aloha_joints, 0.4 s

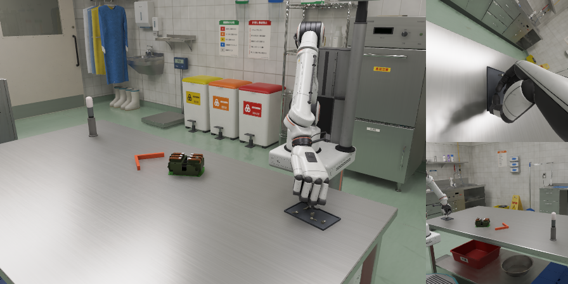R joints -24 11 124 -121 -17 102, 542 271 13, 12 -8 -99, 59 81 1, 1, tips 24 50 154, 26 83 157, 8 62 106, -14 57 93, -30 56 84. Torso joints 367. Base. Camera 1534 721 598, -72 -62 -33, -65 76 -1
[-0.411, 0.195, 2.160, -2.109, -0.296, 1.772, 0.00, 0.024, 0.050, 0.154, 0.026, 0.083, 0.157, 0.008, 0.062, 0.106, -0.014, 0.057, 0.093, -0.030, 0.056, 0.084, 0.367, 0.000, 0.000, 0.000]

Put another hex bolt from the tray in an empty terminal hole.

[-0.410, 0.196, 2.169, -2.076, -0.291, 1.735, 0.01, 0.024, 0.051, 0.155, 0.025, 0.083, 0.157, 0.008, 0.062, 0.106, -0.014, 0.057, 0.093, -0.030, 0.056, 0.084, 0.367, 0.000, 0.000, 0.000]
